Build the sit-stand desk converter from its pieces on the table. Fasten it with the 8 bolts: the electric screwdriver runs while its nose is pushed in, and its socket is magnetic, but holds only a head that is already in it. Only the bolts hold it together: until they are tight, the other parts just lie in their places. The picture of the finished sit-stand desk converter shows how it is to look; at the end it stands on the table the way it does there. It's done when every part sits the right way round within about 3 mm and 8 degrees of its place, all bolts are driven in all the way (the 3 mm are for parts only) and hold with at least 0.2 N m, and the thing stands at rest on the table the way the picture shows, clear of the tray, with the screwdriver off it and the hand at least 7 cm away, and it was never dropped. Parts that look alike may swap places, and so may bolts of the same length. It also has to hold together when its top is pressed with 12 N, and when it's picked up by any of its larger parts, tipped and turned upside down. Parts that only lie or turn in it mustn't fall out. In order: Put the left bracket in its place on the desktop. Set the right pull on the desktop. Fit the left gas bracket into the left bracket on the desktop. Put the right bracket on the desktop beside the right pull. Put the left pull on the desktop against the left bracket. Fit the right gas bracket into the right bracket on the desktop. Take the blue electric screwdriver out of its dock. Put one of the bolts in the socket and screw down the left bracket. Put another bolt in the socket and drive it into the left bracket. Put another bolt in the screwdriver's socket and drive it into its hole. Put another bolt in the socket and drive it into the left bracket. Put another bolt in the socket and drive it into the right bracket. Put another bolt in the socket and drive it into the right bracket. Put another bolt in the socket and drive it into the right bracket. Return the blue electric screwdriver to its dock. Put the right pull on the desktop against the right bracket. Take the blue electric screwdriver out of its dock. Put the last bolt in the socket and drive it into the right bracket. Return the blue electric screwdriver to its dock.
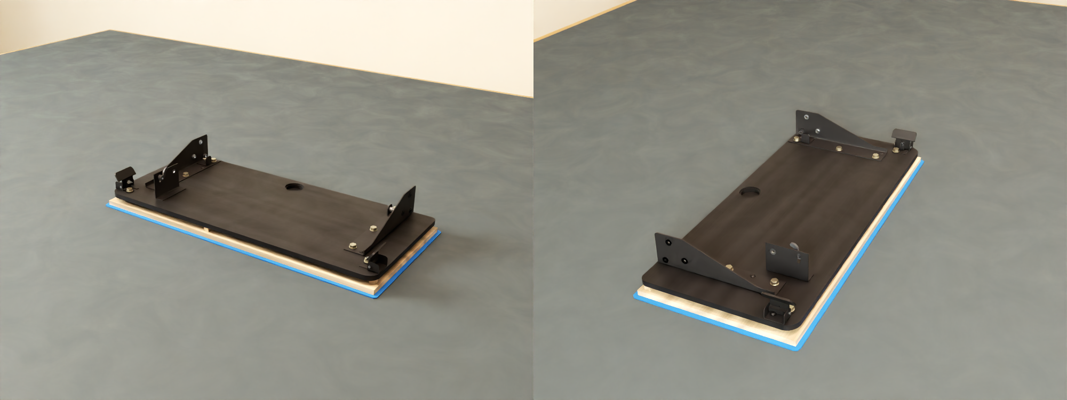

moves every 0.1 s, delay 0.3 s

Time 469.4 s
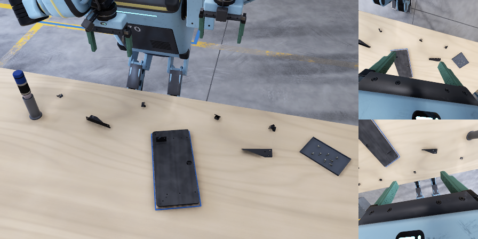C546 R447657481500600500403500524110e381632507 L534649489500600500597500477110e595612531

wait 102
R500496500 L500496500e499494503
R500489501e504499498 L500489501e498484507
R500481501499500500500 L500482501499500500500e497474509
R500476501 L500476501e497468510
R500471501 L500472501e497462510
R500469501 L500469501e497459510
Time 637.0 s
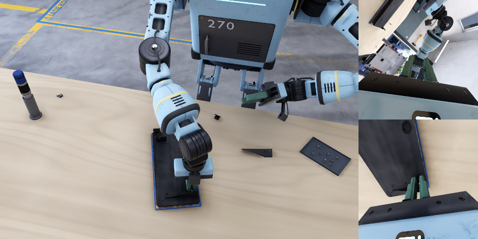C546 R511730401499600501600501507008e482652468 L556691463407487464530417452026e671660465

hold
hold
hold
R500501500
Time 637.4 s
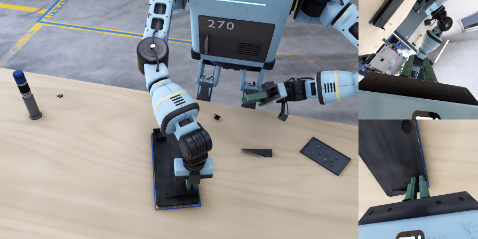C546 R511730401498600499600502507008e481652468 L556691463407487464530417452026e671660465

hold
R500501500
R500501500
hold
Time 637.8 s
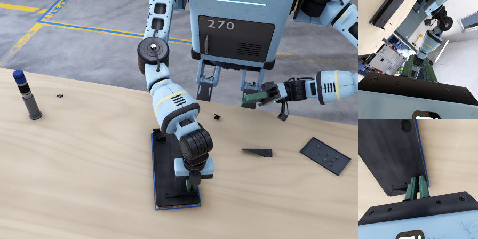C546 R511730400498600499600502507008e481652468 L556691463407487464530417452026e671660465

R500501500
hold
hold
R500501500
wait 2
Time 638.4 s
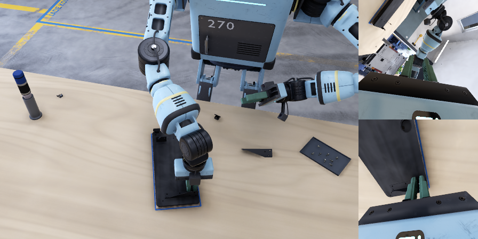C546 R511731400498600499600502507008e481652468 L556691463407487464530417452026e671660465

hold
hold
hold
hold
hold
hold
hold
hold
hold
hold
hold
R500501500
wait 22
R500501500500500500507
hold
hold
hold
hold
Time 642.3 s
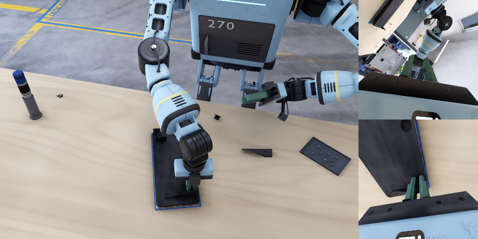C546 R511731400498600499600502507015e481653468 L556691463407487464530417452026e671660465

R500499500
R500498500
R500495500
R500492500
R500487499
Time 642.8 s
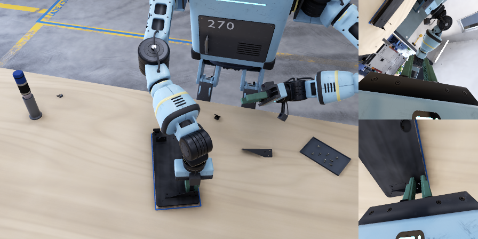C546 R511731400498600499600502507015e481653468 L556691463407487464530417452026e671660465

R500483499
R500481499
R500481500
R500484500
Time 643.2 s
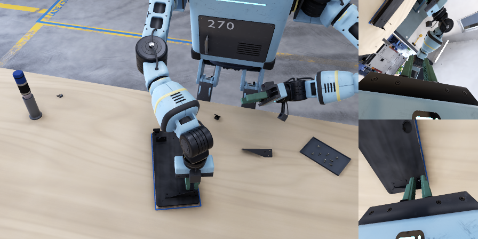C546 R511726400498600498600502507015e480651468 L556691463407487464530417452026e671660465

R499489500
R500494500
R500498500
hold
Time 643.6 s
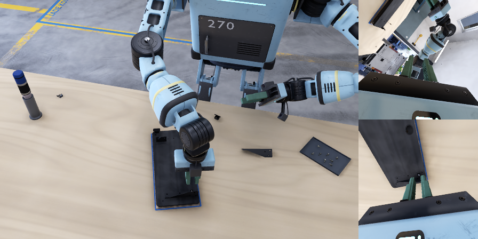C546 R511718400498600498600502507015e476646468 L556691463407487464530417452026e671660465

hold
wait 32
L500500500500500500540
L500501499503500499540
L501503498506500498540
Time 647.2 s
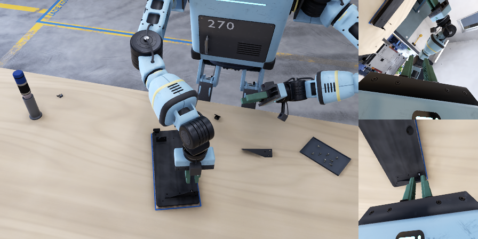C546 R511718400498600499600502507015e476646467 L556691463407487464530417452026e671660465

L502506497511500497540
L502508495517500495540
L502510493522500494531
L503512492526498493500e505486499
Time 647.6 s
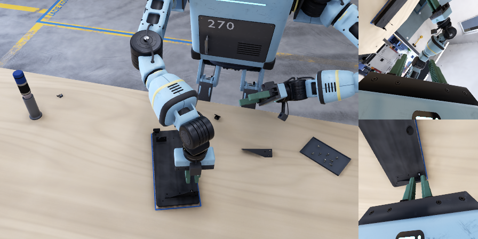C546 R511718400498600499600502507015e476646467 L556692463407490464529419449064e671659465

L503514491529497491500
L504516491530496491500
L504515492529493491500e498485491
L504514492528491491500
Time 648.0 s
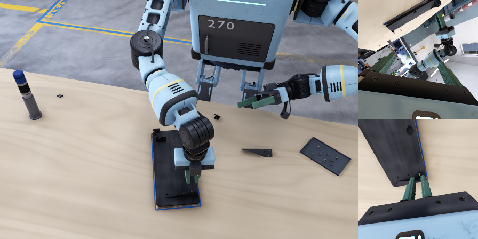C546 R511718400498600498600502507015e476645468 L557697460408514463523441422110e674653465

L504514493528490490500e490480483
L505514492527489490500
L506514492526487490500e487484484
L506515492526485489500
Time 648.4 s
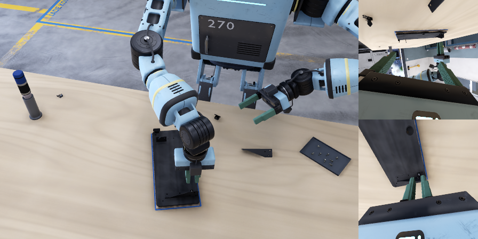C546 R511718400498600499600502507015e476646467 L559703456415538465525472407110e674648462

L506514493525484489500
L506513492523482488500e482487485
L506513493522481488500
L507510493521480488500
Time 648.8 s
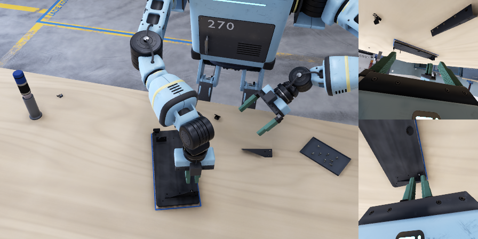C546 R511718400498600499600502507015e476646467 L561709453429564471542505409110e668640455

L508509493520479487500
L507508493518478487500
L507509494516478486500
L508510495515477485500
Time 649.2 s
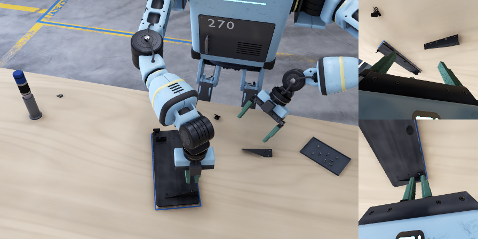C546 R511718400498600499600502507015e477645468 L564714450449583478568523430110e660635448

L507512494513477485500
L506513494511478486500
L506511495509480488500
L506509496506484489500e482501493
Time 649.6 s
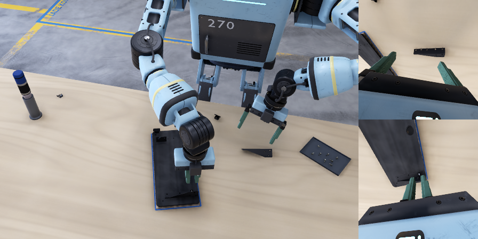C546 R511718400498600499600502507015e477645468 L567718447474596488591520464110e649631442

L504507497504489492500
L501504498502494495500
L500501499501497498500
hold
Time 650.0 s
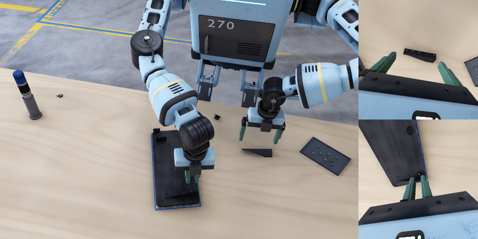C546 R511718400498600499600502507015e476646468 L570723445496600497600504495110e640633439

hold
hold
hold
hold
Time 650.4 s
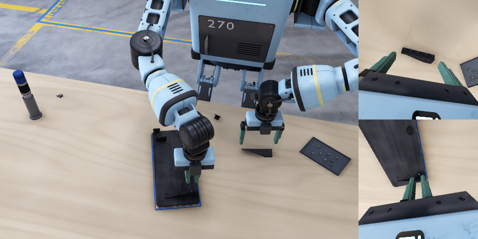C546 R511718400498600499600502507015e476646467 L570724444500600499600500502110e638633438

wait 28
L501503499
L501507499500501500500
L501511498501502501500
L501513498
L501511498
L500507499500501500500
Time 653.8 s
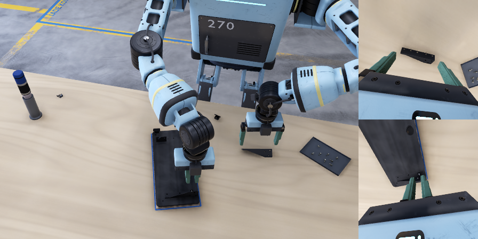C546 R511718400498600499600502507015e476646467 L570726444500600499600500500110e638635438

L500503499
hold
hold
hold
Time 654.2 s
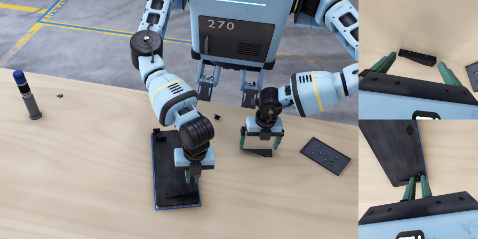C546 R511718400498600499600502507015e476646467 L570730443500600500600500499110e638637438

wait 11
L500501500
L499502500
L499502500
L500503501
L500504501
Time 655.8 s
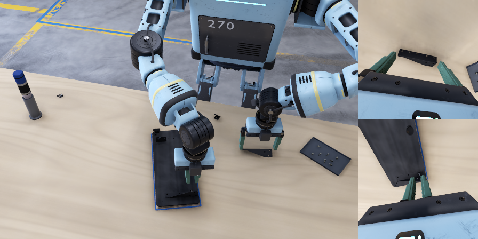C546 R511718400498600499600502507015e476646467 L570730443499600500600501499110e637637438

L500504500
L500505500
L500505501
L500505501
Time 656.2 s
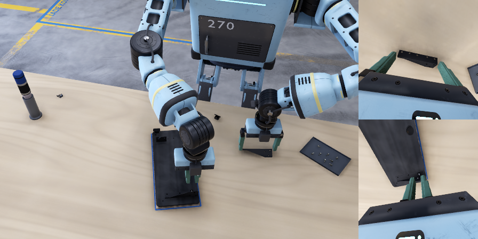C546 R511718400498600499600502507015e476646467 L570732443499600500600501499110e637638438

L500504500
L500503499
L500502499e497498499
L500502500
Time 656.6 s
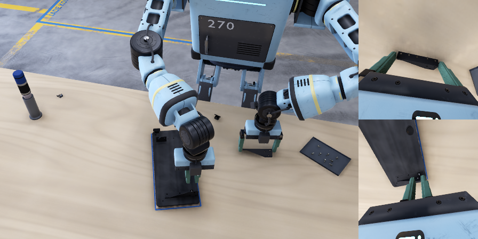C546 R511718400498600499600502507015e476646467 L570734443499600500600501499110e637640439

hold
hold
hold
hold
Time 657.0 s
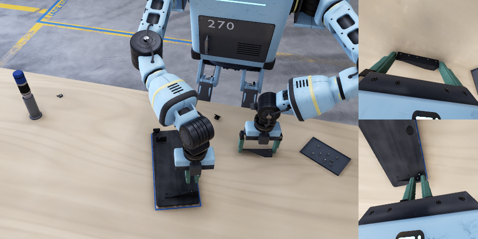C546 R511718400498600499600502507015e476646467 L570735443499600500600501499110e636639438

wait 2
L500500500500499500496
hold
L500500500500500500496
hold
L500500500500500500496
hold
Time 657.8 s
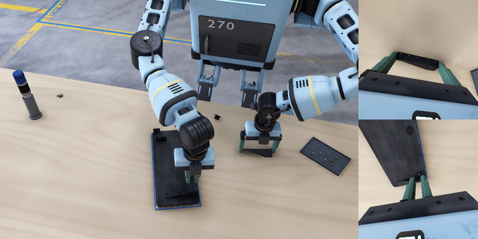C546 R511718400498600499600502507015e476646467 L570735443499600500600501500105e636639438

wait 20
R500500500500500500515
R501499502500499498500 L500499500
R501498505499498495500 L499497500
R501496511499498491500 L499492500
R502494517499497486500 L500488500500501500500
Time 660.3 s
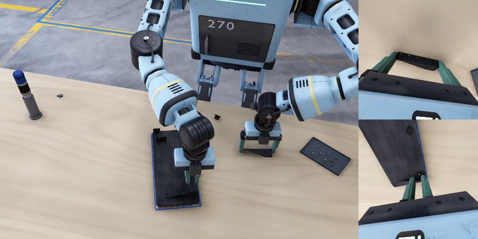C546 R511718400498600499600502507030e475646468 L570735443499600500600501499105e636639438

R503492524497495481500 L498484500500503501500
R503489529496493476500 L495481500499506503500
R504486533496492473500 L491479498497511506500
R504484535495493472500 L488478498495515509500
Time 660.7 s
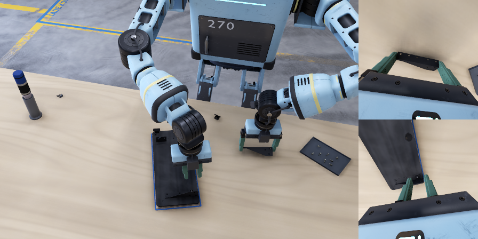C546 R512716405511599497599489511030e465646471 L570732443499600500600501499105e637638438

R504483536494493471500 L485480498493519511500e510488503
R504482536493493471500 L483483498491522513500
R505483534493494473500 L481487498489524513500
R506485531493495474500 L481491499488524513500
